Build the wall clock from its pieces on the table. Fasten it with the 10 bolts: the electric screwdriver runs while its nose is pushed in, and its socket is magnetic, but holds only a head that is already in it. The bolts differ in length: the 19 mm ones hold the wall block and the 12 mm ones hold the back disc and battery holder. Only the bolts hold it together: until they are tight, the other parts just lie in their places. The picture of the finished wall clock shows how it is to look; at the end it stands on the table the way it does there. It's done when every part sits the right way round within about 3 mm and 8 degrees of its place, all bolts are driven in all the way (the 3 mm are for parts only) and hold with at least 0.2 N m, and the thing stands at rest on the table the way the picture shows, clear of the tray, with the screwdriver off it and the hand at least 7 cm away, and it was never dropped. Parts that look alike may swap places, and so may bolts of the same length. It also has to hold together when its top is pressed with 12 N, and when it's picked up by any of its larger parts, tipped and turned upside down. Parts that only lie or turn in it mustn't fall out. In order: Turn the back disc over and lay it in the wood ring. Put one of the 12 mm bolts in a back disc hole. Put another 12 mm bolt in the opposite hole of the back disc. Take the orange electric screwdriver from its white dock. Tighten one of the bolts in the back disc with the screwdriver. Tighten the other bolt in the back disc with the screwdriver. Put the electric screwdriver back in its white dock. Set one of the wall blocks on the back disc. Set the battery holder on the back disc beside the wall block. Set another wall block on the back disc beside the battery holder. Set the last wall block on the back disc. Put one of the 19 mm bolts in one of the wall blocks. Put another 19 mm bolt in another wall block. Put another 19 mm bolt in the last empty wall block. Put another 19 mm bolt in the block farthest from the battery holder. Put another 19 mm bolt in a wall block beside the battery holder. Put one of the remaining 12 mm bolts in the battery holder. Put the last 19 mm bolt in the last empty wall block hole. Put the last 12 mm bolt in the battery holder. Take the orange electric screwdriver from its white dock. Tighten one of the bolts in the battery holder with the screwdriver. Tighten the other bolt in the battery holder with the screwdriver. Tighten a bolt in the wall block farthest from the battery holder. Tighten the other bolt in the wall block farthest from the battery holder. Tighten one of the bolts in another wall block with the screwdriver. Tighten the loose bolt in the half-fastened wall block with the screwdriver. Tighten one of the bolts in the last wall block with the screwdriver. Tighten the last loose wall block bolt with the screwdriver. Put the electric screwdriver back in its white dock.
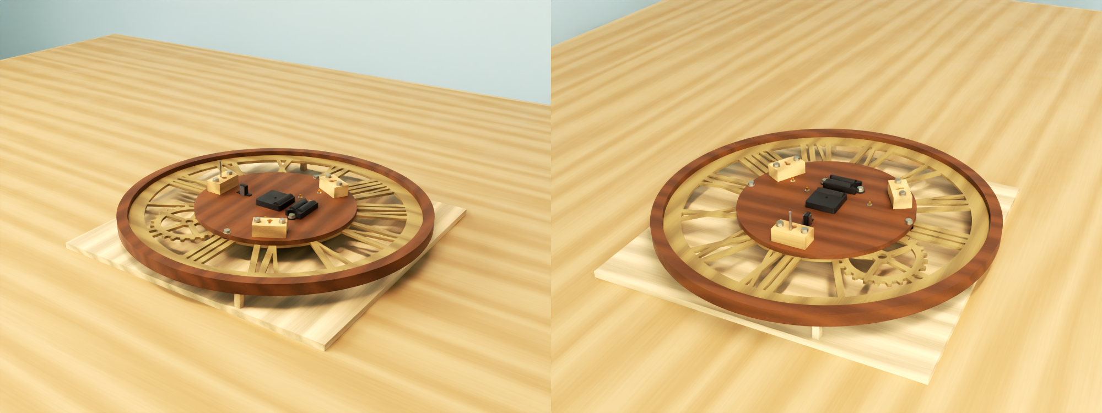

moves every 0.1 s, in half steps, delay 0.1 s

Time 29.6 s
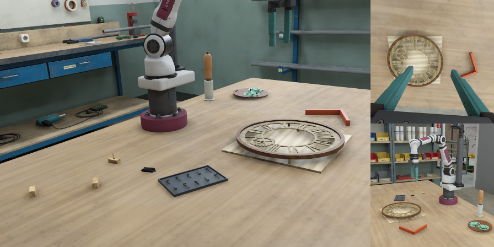C518 R571536539500600500567500574080

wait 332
R500506513502502501500
R499514533503506503500
R498526557505508504500
R497536577507512503490
R497544590507514503500
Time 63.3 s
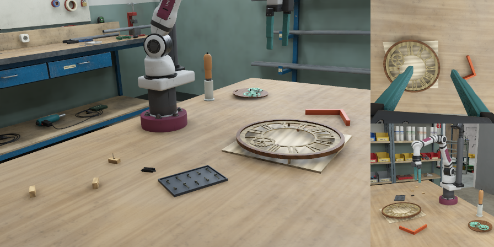C518 R570540548498600502571500571080

R497546593509516505481
R499544594511516506500
R500540595511516506491
R499540594509516505500
R497542596510516503490
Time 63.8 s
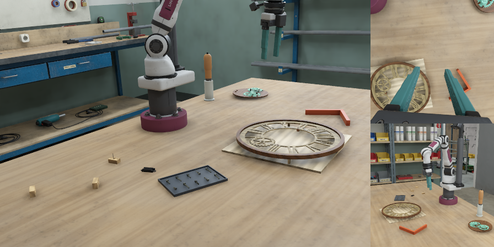C518 R570551572494599509580499560052

R496542594512516504500
R496542592512516504491
R498542591512516504500
R500544592511516506491
R500544595509516505500
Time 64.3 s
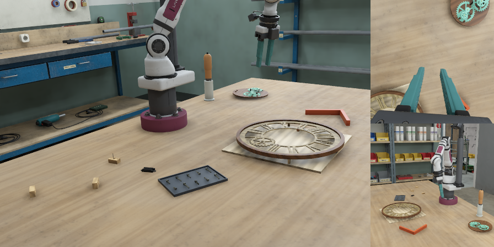C518 R569563596491598518588499548026

R502546597510516503491
R502546597512516504500
R502544597512516504496
R503544595510516503500
R503546595510516503500
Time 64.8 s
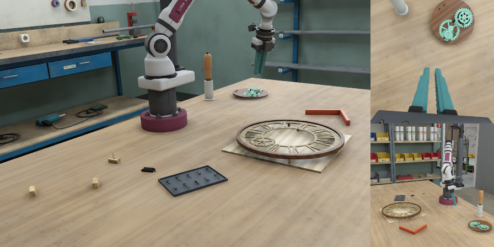C518 R569575621490596526594501535011

R503546595512516504500
R504544593512516504500
R503544595512516504500
R500544595510516503500
R499542594510516503500
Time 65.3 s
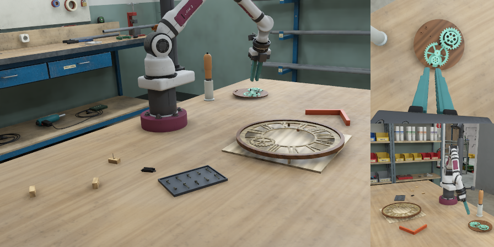C518 R570587645489593534598504521011

R498538586510516503500
R499530568509512502500
R501520547507508501500
R503510525
R502504510
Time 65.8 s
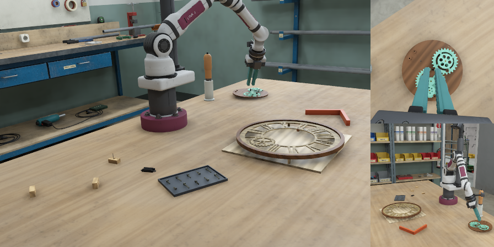C518 R569595663490591540599505512011

hold
hold
hold
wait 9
R500502500
R499506502
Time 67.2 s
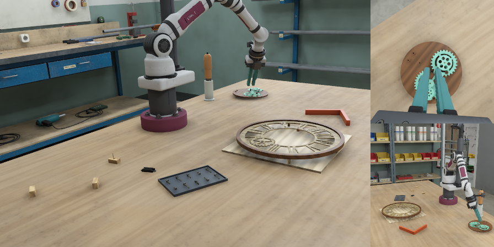C518 R569595663491591541599505511011

R499508502
R499508502
R500508500
R500508500
R500508500
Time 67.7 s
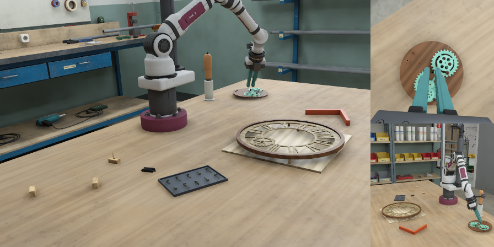C518 R569597664491591541599505511011

R500508500
R500508500
R500508500
R500508500
R500508500
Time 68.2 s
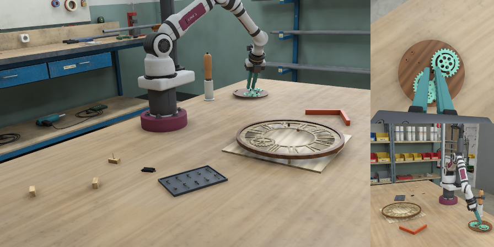C518 R569599664491591541599505511011

R500508500
R500508500
hold
hold
hold
